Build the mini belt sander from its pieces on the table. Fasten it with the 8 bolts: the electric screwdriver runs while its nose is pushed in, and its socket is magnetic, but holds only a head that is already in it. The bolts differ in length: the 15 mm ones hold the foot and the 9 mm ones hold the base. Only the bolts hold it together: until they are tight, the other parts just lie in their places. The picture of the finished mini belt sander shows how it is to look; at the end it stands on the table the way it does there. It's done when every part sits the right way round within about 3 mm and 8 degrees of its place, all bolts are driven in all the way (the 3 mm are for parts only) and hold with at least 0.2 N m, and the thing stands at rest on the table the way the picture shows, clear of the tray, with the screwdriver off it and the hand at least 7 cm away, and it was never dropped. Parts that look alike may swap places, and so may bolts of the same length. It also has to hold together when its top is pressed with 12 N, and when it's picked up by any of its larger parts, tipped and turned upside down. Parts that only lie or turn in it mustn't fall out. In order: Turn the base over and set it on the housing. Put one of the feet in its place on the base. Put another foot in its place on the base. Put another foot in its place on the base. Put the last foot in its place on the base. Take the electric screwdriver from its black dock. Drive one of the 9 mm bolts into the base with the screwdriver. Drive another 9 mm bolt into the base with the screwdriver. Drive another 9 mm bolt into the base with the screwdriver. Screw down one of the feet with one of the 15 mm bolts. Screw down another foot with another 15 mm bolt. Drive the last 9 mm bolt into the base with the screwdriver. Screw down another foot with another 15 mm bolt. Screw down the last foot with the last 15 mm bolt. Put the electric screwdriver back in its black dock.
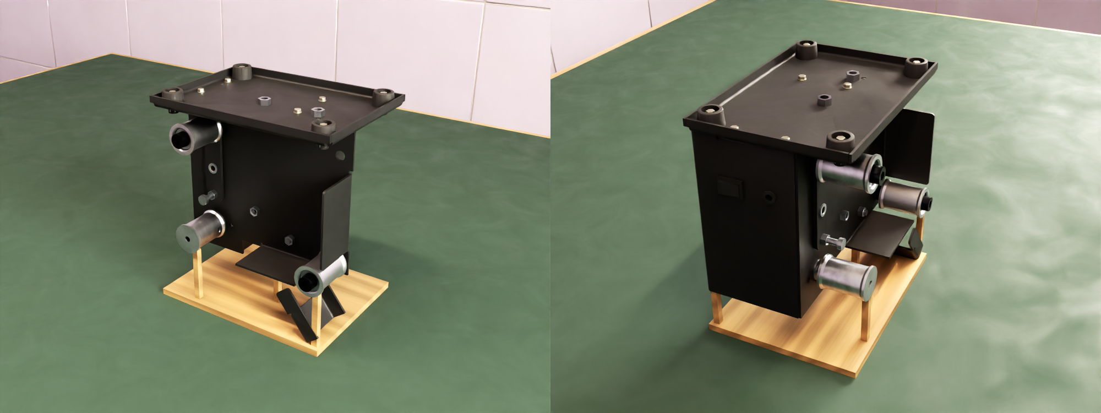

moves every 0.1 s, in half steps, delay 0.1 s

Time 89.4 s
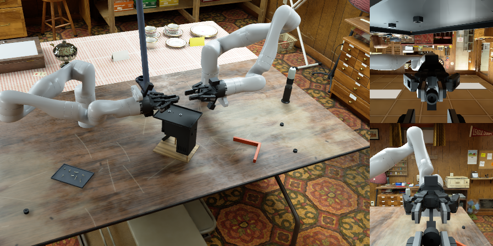C536 R498728609591500541541502409019e347718566 L513727615409500458542500409035e618667688

R514498508
R508500502499500497500 L500500500
hold
hold
hold
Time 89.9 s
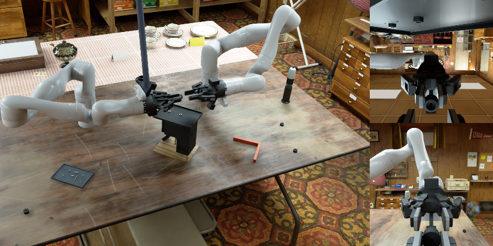C536 R500727610591499541541501409019e349721564 L513727615409500458542500409035e618667688

R500500500
hold
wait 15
L495500497
L489500496
L481500494
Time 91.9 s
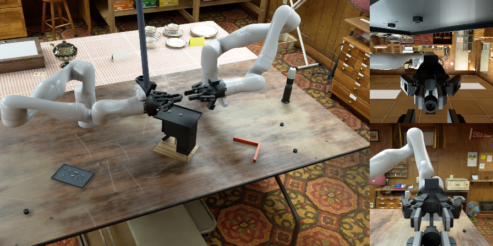C536 R500727610591499541541501409019e349721564 L512727614409500458542500409035e617667687

L479500493
L480500491
L483500493
L490500494
L495500497
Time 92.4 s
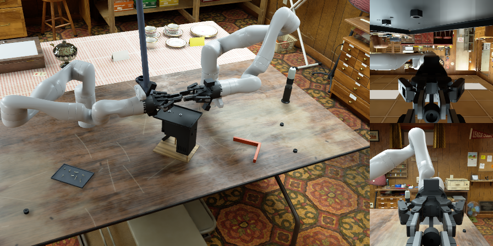C536 R500727610591499541541501409019e349721564 L507727612409500458542500409035e616668684

hold
hold
hold
L500500500500500500465
hold
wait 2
